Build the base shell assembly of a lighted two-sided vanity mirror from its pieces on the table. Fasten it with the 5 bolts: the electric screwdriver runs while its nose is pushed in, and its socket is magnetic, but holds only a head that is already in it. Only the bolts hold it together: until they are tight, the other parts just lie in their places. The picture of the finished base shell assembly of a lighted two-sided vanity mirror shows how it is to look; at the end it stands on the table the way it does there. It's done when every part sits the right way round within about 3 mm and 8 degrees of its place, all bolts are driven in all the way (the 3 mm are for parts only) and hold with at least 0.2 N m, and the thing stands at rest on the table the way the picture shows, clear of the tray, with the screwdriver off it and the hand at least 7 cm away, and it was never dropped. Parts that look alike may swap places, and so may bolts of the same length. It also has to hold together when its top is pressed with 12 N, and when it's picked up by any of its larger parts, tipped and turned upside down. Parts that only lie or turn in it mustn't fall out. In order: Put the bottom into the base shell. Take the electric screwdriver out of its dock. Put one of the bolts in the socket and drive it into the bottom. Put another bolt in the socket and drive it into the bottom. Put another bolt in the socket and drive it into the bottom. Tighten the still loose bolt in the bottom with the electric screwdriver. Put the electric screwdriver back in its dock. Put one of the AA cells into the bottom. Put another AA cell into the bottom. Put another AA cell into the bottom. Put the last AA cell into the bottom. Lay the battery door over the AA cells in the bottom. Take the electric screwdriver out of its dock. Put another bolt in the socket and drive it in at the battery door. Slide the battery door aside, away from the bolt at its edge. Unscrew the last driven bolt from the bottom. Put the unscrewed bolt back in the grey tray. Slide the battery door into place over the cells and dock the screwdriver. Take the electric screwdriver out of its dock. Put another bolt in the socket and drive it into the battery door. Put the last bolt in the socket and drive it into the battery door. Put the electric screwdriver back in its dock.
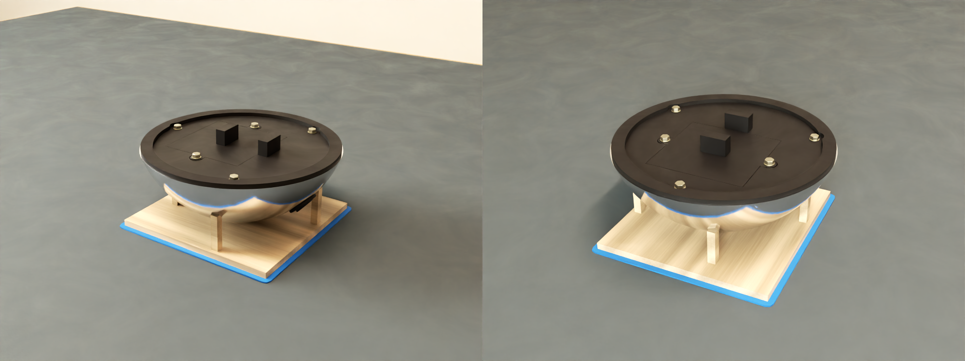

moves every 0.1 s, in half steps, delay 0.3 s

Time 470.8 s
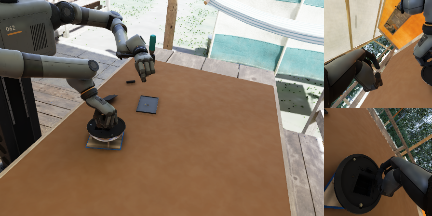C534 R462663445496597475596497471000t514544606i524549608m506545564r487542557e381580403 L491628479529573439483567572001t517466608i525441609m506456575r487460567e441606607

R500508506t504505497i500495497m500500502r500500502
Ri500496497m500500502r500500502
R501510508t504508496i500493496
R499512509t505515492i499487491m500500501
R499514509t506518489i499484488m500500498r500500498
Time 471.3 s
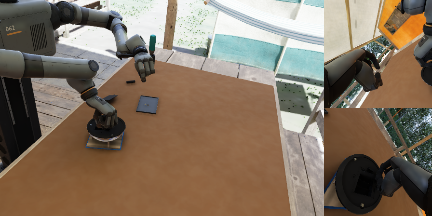C534 R462663445496597475596496471000t515543607i524549608m506544568r487542560e382580403 L491627479529573439483567572001t517466608i525441609m506456575r487460567e441606607

Rt504508496i500492495
Rt503497501i500502501m500500501r500500501
Rt503497502m500500504r500499504
Rt504509495i499491494
Rt506519488i499483487m500500499r500500499
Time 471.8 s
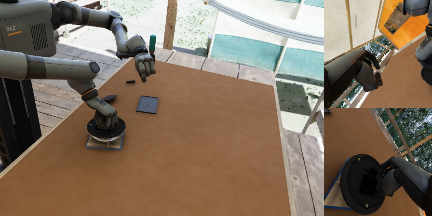C534 R462665447496597476596497471000t515544607i524550608m506544567r487541560e383582404 L491628480529573439482567572001t517466608i525441609m506456575r487460567e441606607

R499500498t504514492i499487491m500500497 L500500500
Rt503502500i500498499
R497502499t503497502i500502501m500500502r500500502
R498504501i500502501m500500504r500499504
R496506501t504505497i500495496m500500504
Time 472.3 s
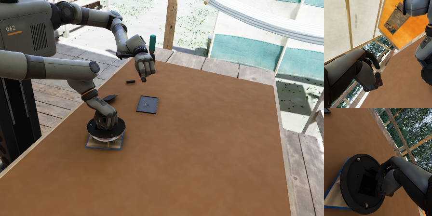C534 R462665446496597475596497471000t514545606i524548608m506544568r487541561e382581403 L491628479529573439482567572001t517466608i525441609m506456575r487460567e441606607

R496508499t504513492i499488491m500501500r500500499
R494510500t505515491i499486490m500500497
R494510500t506516490i499485489r500500497
R496502499t506512493i499489492m500499499r500500499
R499486496t505504498i500496498m500500503r500500502
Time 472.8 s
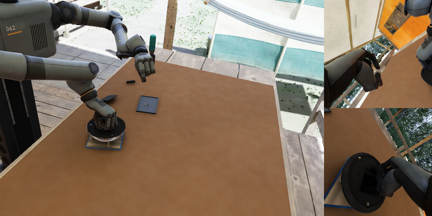C534 R461666446496597476596496471000t514545606i524548607m506544570r487541563e382582403 L491628479529573438483567572001t517466608i525441609m506456575r487460567e441606607

R504472494t503494502i501506502m500500505r500500505
R507466495t503485503i501513502m500500505
R506474498t501482501i502517501r500500503
R502488499t501485501
Rt501492500
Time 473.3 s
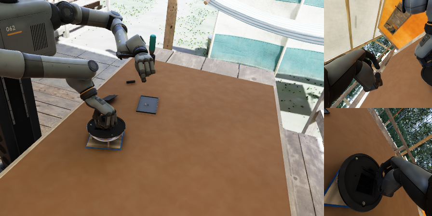C534 R461663445496597476596497471000t515542606i524551608m506544573r487540565e381580403 L491628479529573439483567572001t517466608i525441609m506456575r487460567e441606607

hold
hold
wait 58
R500490500
R500474500
R500462500
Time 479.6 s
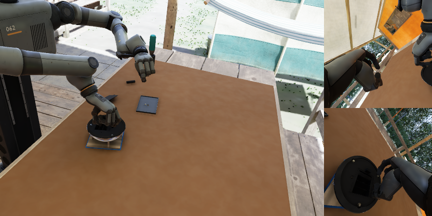C534 R462660445496597476596497471013t517526608i526567609m506543575r487540567e381579403 L491628479529573439483567572001t517466608i525441609m506456575r487460567e441606607

R500460500
R500468500
hold
R500498500
hold
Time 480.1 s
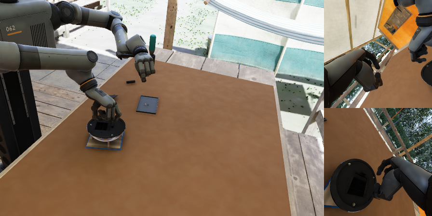C534 R462653445496597475596497471013t517526608i526567609m506543575r487540567e379575402 L491628479529573439483567572001t517466608i525441609m506456575r487460567e441606607

hold
hold
B502500500
B511500500
B526500500
B540500500
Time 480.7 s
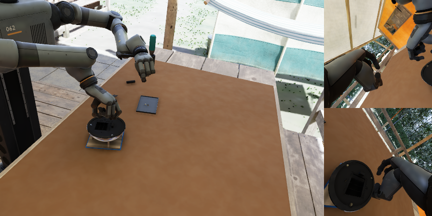C534 R462652445496597475596497471013t517526608i526567609m506543575r487540567e379574402 L491628479529573439483567572001t517466608i525441609m506456575r487460567e441606607

B548500499
B548500499
R499500498 B540500499
B527500500
R493494505
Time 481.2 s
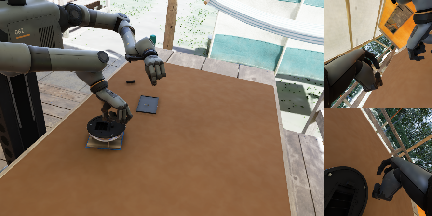C534 R475652438496597475596497471013t517526608i526567609m506543575r487540567e392574394 L505628472529573439482567572001t517466608i525441609m506456575r487460567e454606599

hold
hold
hold
hold
hold
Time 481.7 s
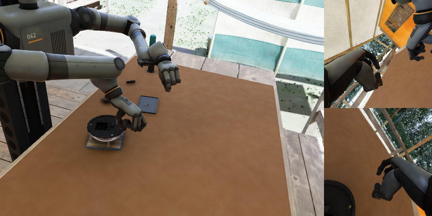C534 R486652431496597476596497471013t517526608i526567609m506543575r487540567e403574388 L515628465529573439483567572001t517466608i525441609m506456575r487460567e465606593

hold
hold
hold
hold
hold
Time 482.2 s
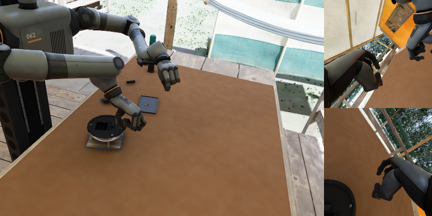C534 R486652432496597475596497471013t517526608i526567609m506543575r487540567e403574389 L515628466529573438483567572001t517466608i525441609m506456575r487460567e465606593

hold
hold
hold
hold
hold
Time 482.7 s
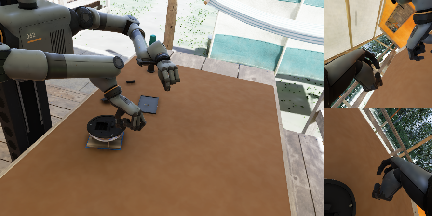C534 R486652432496597476596497471013t517526608i526567609m506543575r487540567e403574389 L515628466529573439483567572001t517466608i525441609m506456575r487460567e465606593

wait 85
R499494498 L498498501500502500500t500501500i500499500
R495480491500504500500 L494492506499506498500
R491466480500510500500 L490488514499510496500t500502500i500498500
R482458462500514500500 L484492521501518496500
R474456446500516500500 L481498524500524494500t500503500i500498500
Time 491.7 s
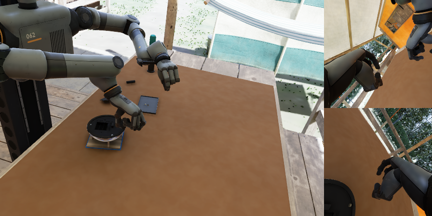C534 R485650431496597476595497470013t517526608i526567609m506543575r487540567e402573388 L514627466528573438484567572002t517467608i525440609m506456575r487460567e465603594

R469456426500518500500 L480500535499530492500
R463458415500520500500 L479504542499532490500t500503500i500497500
R461460410500520500500 L476508547499534490500i500498500
R461462410500520500500 L470516547499536492500t500503500i500497500
R461466410499520503500 L468518547500538489500
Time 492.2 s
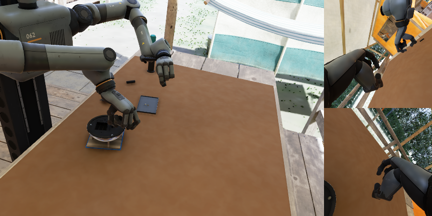C534 R478638414492597477589496455013t517526608i526567609m506543575r487540567e389567382 L509626474519571432506568573006t517470607i525437609m506456575r487460567e464581596

R462472412499520503500 L468518547500538489500t500502500i500498500
R465478421500518500500 L468518547500536489500
R469482430500516500500 L469518549500536487500t500502500i500499500
R473484442500516500500 L467520550502538487500
R479486454500514500500 L466522548502536489500i500499500
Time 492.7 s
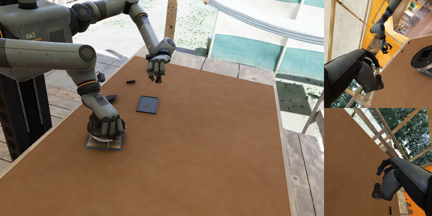C534 R469630392488597478581497441013t517526608i526567609m506543575r487540567e374565379 L502630486504569428533567567011t517473607i526434609m506456575r487460567e462578598

R487490469498512501500 L468522547502536489500
R491494480498510501500 L469522549500536487500
R495498491 L469524549500536487500
L468524552502536487500
R500500500 L467524550503536486500
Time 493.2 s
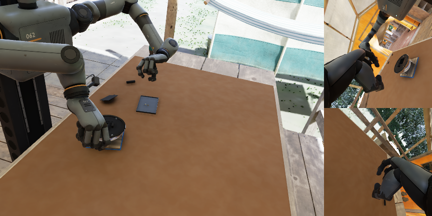C534 R463627379486597480573496431013t517526608i526567609m506543575r487540567e365564378 L493635500490570430561560551013t517474607i526433609m506456575r487460567e461578599

L467526550503536484500
L469526549501536485500
L469526549502536487500
L467526550503536486500
L467526550503536486500
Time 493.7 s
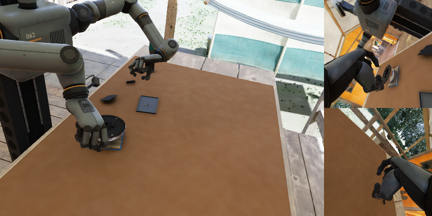C534 R463627378485597480572496430013t517526608i526567609m506543575r487540567e365564378 L485642514478573436582550529013t517474607i526433609m506456575r487460567e460578599

L467528550503536484500
L467528550503536484500
L468526552503536484500
L469526551505534485500
L469526549505534485500
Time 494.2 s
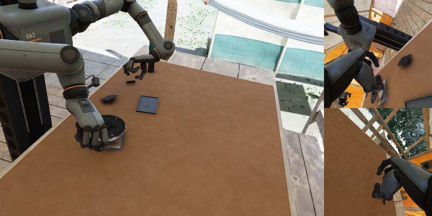C534 R463627378485597480572496430013t517526608i526567609m506543575r487540567e365564378 L476649527468578446592538501013t517474607i526433609m506456575r487460567e458576600

L468526547505536485500
L468528547505536483500
L470528547505534483500
L470528547505534485500
L469528549505534485500
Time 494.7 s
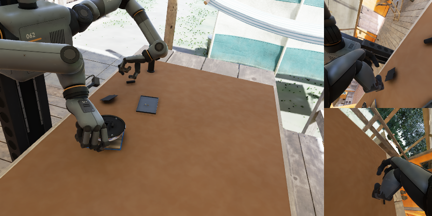C534 R463627378485597480572496430013t517526608i526567609m506543575r487540567e365564378 L468656541465584460592525471013t517474607i526433609m506456575r487460567e455573602

L471528549505534485500
L470528547505534485500
L471528544508532487500
L474528541508530487500
L479526535506528487500
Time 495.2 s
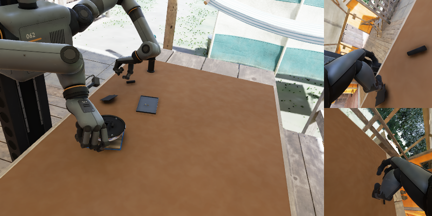C534 R463627378485597480572496430013t517526608i526567609m506543575r487540567e365564378 L460664555467591476580513441013t517474607i526433609m506456575r487460567e450568604

L479524531505524490500
L483522525506520492500
L487522522504514494500
L490522519501508497500
L492520513
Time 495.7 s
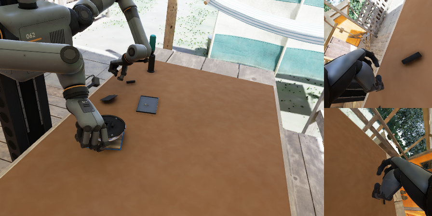C534 R463627378485597480572496430013t517526608i526567609m506543575r487540567e365564378 L454671564473595488566509425013t517474607i526433609m506456575r487460567e448566604

L496512506
hold
hold
hold
hold
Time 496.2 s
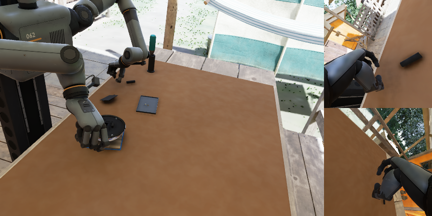C534 R463627378485597480572496430013t517526608i526567609m506543575r487540567e365564378 L452675567474596490562509422013t517474607i526433609m506456575r487460567e448567604

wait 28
L505500502501500497500
L519502510504500494500
L536502517507500489500
L546506522508500482500
L549510523509502478500
L543510519510502480500
L533512514508500482500
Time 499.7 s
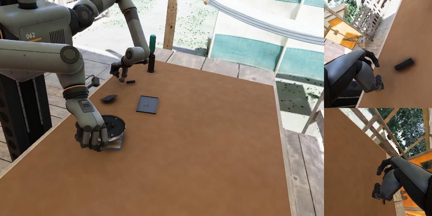C534 R463627378485597480572496430013t517526608i526567609m506543575r487540567e365564378 L458675570479598494563508422013t517474607i526433609m506456575r487460567e448567604

L522514509507500485500
L512512504505502490500
L505506502502502495500
L501502502501500497500
hold
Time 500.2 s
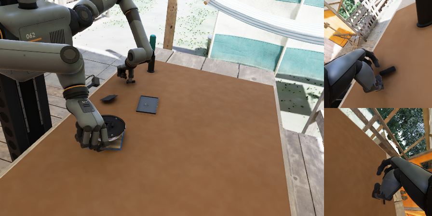C534 R463627378485597480572496430013t517526608i526567609m506543575r487540567e365564378 L468679574496600501563504422013t517474607i526433609m506456575r487460567e450568604

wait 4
L500502500
L499508498
L499512498
L499512498
L500508500
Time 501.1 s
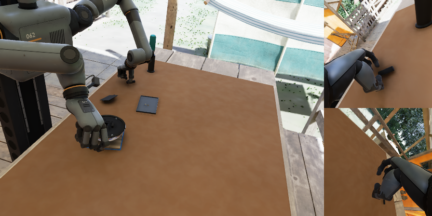C534 R463627378485597480572496430013t517526608i526567609m506543575r487540567e365564378 L468679575498600502563503422013t517474607i526433609m506456575r487460567e450569604

hold
L500500500
hold
hold
hold
